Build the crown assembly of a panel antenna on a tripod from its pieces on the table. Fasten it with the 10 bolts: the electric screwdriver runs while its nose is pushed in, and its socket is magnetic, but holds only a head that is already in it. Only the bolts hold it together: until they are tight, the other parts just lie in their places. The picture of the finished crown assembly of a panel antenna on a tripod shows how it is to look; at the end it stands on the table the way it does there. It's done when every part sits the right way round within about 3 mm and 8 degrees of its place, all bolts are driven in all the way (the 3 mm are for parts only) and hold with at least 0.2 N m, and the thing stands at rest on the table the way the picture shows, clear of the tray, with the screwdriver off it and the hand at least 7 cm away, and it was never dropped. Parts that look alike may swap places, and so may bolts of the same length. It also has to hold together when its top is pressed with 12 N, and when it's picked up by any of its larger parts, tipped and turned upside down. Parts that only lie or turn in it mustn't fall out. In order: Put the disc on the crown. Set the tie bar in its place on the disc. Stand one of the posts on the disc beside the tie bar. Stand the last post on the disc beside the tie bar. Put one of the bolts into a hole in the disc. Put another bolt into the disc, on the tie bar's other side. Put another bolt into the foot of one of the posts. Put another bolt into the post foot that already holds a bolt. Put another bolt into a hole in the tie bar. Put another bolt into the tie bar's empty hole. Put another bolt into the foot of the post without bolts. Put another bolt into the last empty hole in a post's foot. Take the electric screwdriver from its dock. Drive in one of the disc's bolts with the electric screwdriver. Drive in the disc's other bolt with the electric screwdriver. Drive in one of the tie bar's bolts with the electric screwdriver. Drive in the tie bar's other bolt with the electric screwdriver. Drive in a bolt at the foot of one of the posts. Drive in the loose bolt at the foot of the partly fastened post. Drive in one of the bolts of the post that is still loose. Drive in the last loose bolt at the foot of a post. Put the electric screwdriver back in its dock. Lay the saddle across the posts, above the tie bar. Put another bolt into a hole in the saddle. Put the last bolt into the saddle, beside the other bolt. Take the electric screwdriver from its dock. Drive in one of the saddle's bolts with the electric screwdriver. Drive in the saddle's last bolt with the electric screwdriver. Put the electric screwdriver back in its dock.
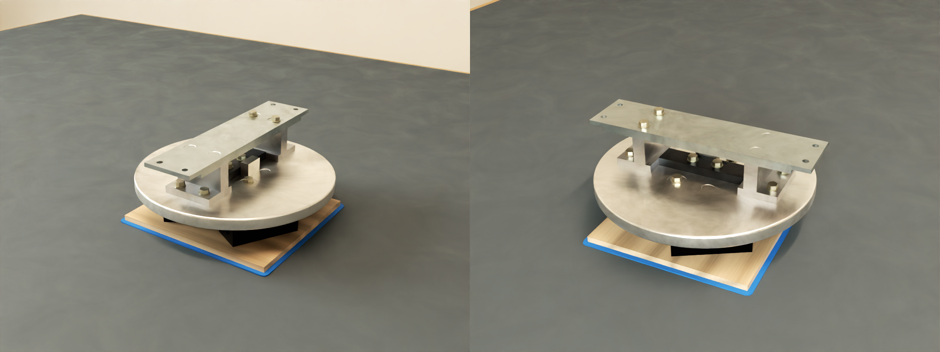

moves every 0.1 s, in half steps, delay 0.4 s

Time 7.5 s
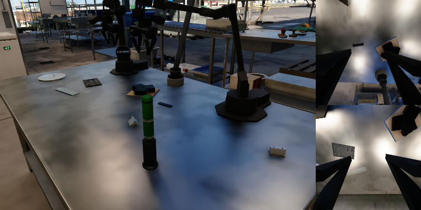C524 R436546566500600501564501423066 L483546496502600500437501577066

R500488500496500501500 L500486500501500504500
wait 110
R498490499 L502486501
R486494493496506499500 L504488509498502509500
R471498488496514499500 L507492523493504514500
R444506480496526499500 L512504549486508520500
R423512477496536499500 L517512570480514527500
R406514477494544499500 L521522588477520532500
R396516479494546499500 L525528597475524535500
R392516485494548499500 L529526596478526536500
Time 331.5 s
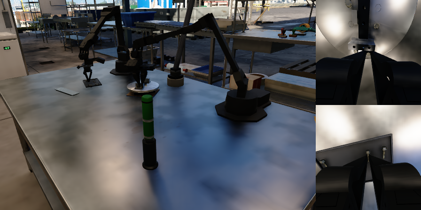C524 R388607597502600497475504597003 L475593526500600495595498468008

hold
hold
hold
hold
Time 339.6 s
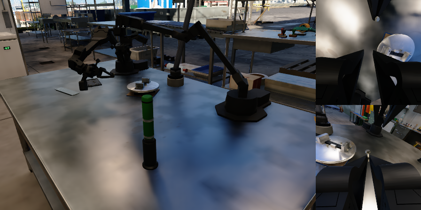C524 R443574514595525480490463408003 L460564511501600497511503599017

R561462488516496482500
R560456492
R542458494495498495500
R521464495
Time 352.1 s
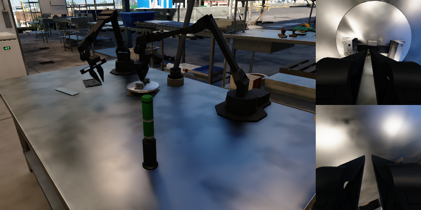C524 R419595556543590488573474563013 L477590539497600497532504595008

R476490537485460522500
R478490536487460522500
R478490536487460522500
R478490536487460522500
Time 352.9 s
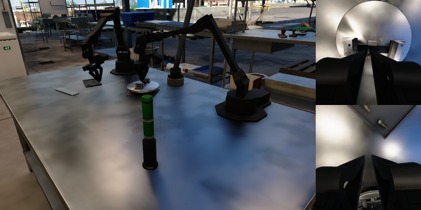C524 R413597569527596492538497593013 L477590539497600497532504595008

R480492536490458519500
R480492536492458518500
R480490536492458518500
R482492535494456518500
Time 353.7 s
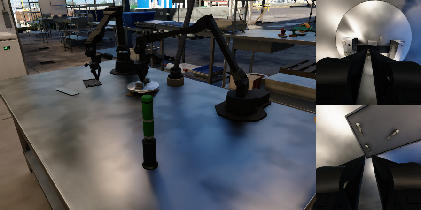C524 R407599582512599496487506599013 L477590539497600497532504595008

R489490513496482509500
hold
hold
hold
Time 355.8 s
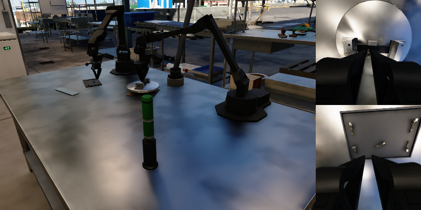C524 R405600589503600498458503591013 L477591539497600497532504595008

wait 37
R495486497495500503520
R489476498 L493482506503500505500
R482464502495500503540 L492478508504500507500
R470448513495502503540 L492484508
R463434517495502503532 L494490508503500505500
R463434519 L495494505501502504500
R471444515 L497498505500500502500
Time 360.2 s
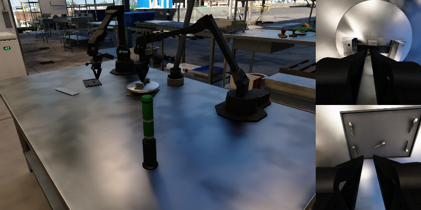C524 R404600589503600497458504591023 L477591539497600497532504595008

R481460507 L499500504
R487470499 L499500504500500500500
hold
hold
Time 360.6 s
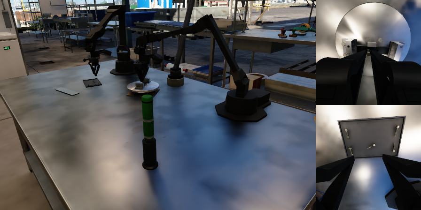C524 R400594593503600497459504591059 L476591539496600498532504595008

hold
hold
hold
hold
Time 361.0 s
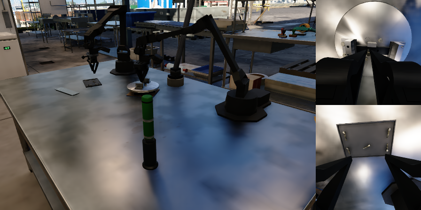C524 R399591594503600498459504591064 L476591539496600497532504595008

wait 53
R495488495495504503493
R497498495499514502500
R499508496500526500483
R501512496501534498500 L501498504
R503516495501538498489 L503498505500502500500
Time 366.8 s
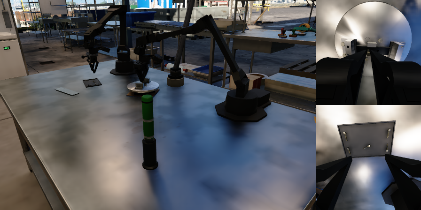C524 R399590594503600497459504591064 L476591539496600497532504595008

R504514491500542498500
R504514491500544500489 L506498507500502498500
R504512491500544500500
R502512491500542500489 L508498508
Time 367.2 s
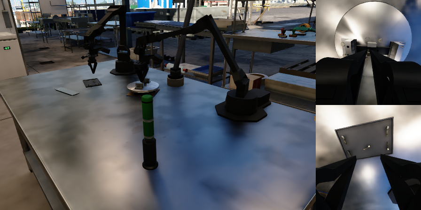C524 R399592594503600498473503596042 L476591539496600497532504595008

R500512492500542500500 L507496511
R500512492500542500494 L507492511502502500500
R503512493500544500500
R502512491500542500500
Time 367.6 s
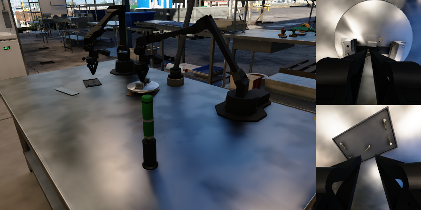C524 R399594593503600498499502600023 L477592539497600496532504595008

R502512491500542500500
R502512491500542500500
R503512493500544498500
R503512493500542498500
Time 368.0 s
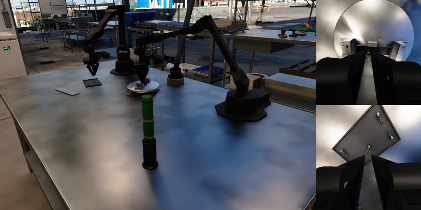C524 R399596592503600497525502597013 L477592539498600496532504595008

R503510493500538500500
R501508496500532500500
R501504496
hold
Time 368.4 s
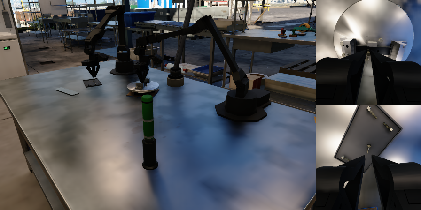C524 R400599591503600497549501587013 L477592539498600496532504595008

R500500498498502500500
hold
hold
hold
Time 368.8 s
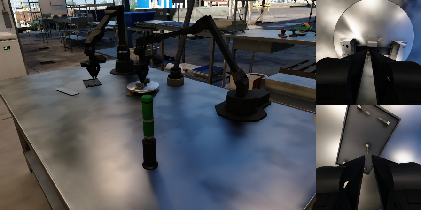C524 R400600591503600497563500578013 L477592539498600496532504595008

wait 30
R499496496
hold
hold
hold
hold
hold
hold
hold
hold
hold
hold
hold
hold
hold
hold
hold
hold
hold
hold
hold
hold
hold
hold
hold
R499496496498502500500
R495504497498506500500 L500488508502502501500
R490514500498512500500 L493486506503500505500
R488522503498514500500 L493490506
R488528503500514500500 L493494504501500504500
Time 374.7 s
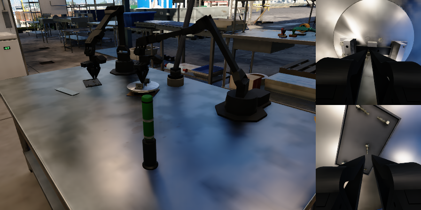C524 R400600591503600497563500578013 L477592539498600496532504595008

R492528500 L495500503500500502500
R494524499 L497502503
R496516499499502502500 L495500503
L495494503
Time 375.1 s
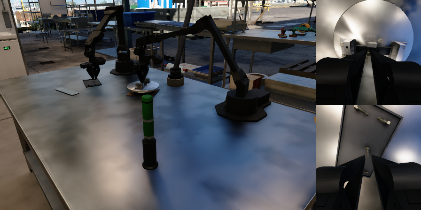C524 R399603591503600497567500574013 L477592539497600497532504595008

hold
hold
hold
hold
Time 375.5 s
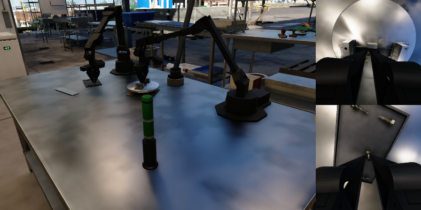C524 R398607591503600497569500572013 L477594539498600496532504595008

hold
R500500500500500500487
hold
hold
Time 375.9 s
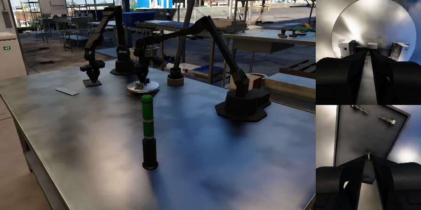C524 R398607591503600497569500572013 L477594539498600496532504595008

hold
hold
hold
hold
hold
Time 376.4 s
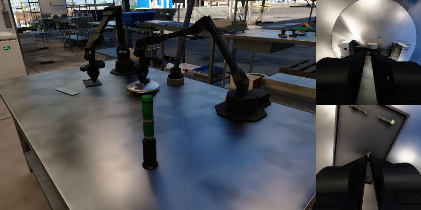C524 R398607591503600497569500572003 L477594539498600496532504595008

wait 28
L497490503500500502515
L497490503500500502505
hold
hold
R497496497 L495482503503500503500
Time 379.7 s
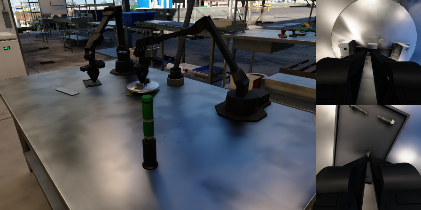C524 R398607591503600497569500572003 L477594539498600496532504595008

R497480495497500503500 L493458504504500507500
R495460489495502503500 L491428504506500509500
R499450478495510497500 L480414494504496507500
R503446462494522493500 L466404479504492507503
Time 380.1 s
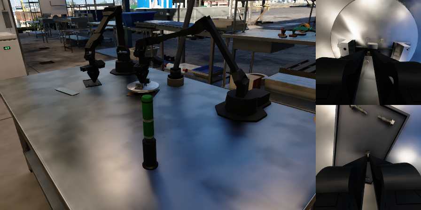C524 R398607591503600497569500572003 L477595539498600496532504595013

R511458450495532487500 L448396455503488505500
R515468441494538485500 L434394429503482505500
R516478437496540482500 L430394412503480503500
R518482436498542482500 L436400404502478501500
R518482436497542480500 L449402405502480501500
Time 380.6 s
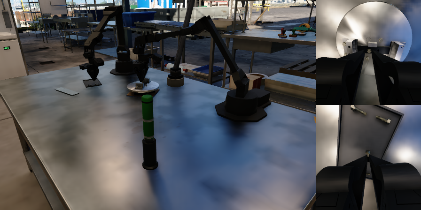C524 R399603590505600498573498569003 L476589539499600495531505595016

R520482436497542480500 L460408411502480501505
R520482436499540480500 L472424426502484501500
R521482433499540478500 L482440443
R525482432501540477500 L492458467503494503497
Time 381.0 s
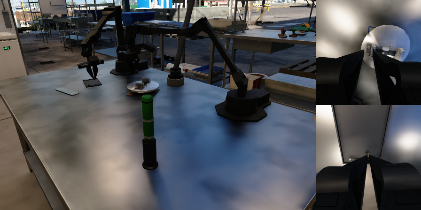C524 R401600582513599495586491550003 L466575526499600496521504598016

R525480432501540477500 L497472486503498503500
R527478432503538477500
R527478434502538475500
R527478434504538474500
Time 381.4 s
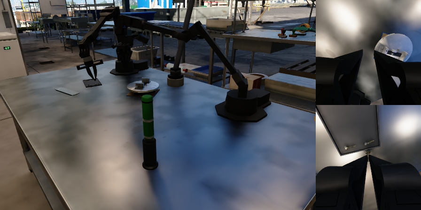C524 R405598573523597491594480527003 L460564513500600496511504599021

R527476434506538474500
R529474433506536474500
R530472435506534472500
R532472435508534471500
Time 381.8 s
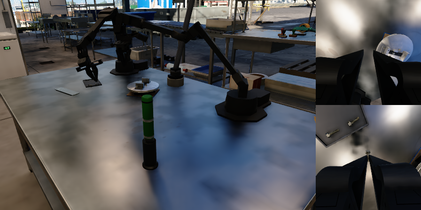C524 R409597564534593488594466504003 L460562511501600496510503599018

R532472437510534471500
R534470436510532471500
R536468436511530469500
R536468436511530469500
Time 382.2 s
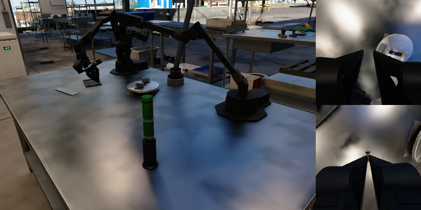C524 R414595554544588484586453481003 L460562511501600496510503599018

R534468436513530468500
R535466438513528468500
R537464440515526468500
R538462442514526466500
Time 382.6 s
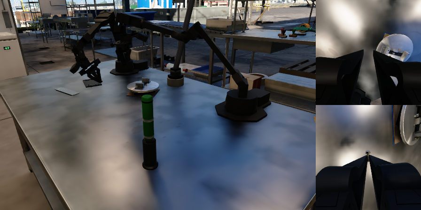C524 R419592546555581481572442461003 L460562511501600496510503599018

R540460443516524465500
R538458446516522465500
R538458446518520465500
R539456448518518465500
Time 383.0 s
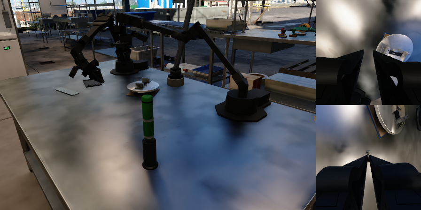C524 R425589537566572479552436443003 L460562511501600496510503599018

R540456451520518464500
R538456454520516464500
R537456458522514464500
R537456458522512464500
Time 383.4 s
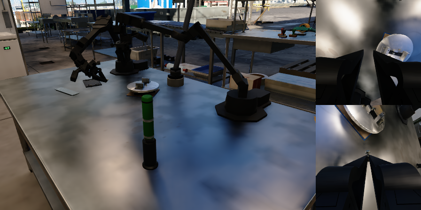C524 R430585529576561477530437429003 L460562511501600496510503599018

R538454460522510464500
R538454462522508464500
R537454466525506465500
R536452471525504465500
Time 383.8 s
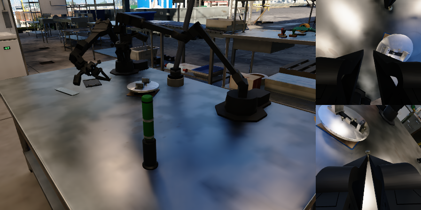C524 R436581522584549477510445417003 L460562511501600496510503599018

R535452473525502465500
R535450475525500465500
R536452477527498465500
R544454479525496465500
